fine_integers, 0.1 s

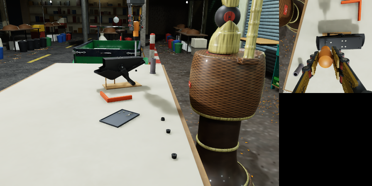R 522 -79 346, -1 0 -100, 91 41 -1, 36. Base. Camera 461 1291 400, 2 -95 -31, -100 -3 1
52162,-7874,34585,-17063,-26258,87,3602,0,0,0

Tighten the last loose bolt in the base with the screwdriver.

52081,-7914,34141,-17091,-26285,62,1985,-1,-10,0
